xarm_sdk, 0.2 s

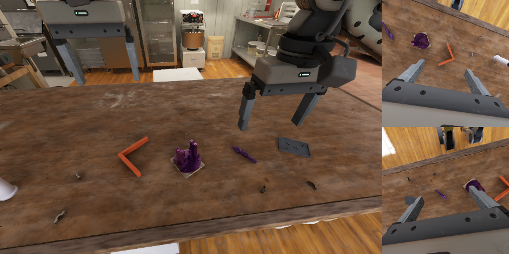R 347 -206 284, 0 0 -100, -1 100 0, 110. L 455 117 353, 0 0 -100, -7 100 0, 98. Base. Camera 124 -11 479, 76 -10 -65, -13 -99 0
right.set_servo_cartesian([347.5, -205.5, 283.9, 179.8, 0.0, -179.7])
right.set_gripper_position(850)
left.set_servo_cartesian([455.0, 116.6, 352.9, 179.9, 0.0, -176.1])
left.set_gripper_position(757)
base.move(0.0, 0.0, 0.0)

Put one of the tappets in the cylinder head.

right.set_servo_cartesian([347.7, -205.3, 283.8, 179.8, 0.0, -179.7])
left.set_servo_cartesian([458.6, 146.4, 314.0, 179.9, 0.0, -170.2])
left.set_gripper_position(680)
base.move(0.0, -0.1, 0.0)
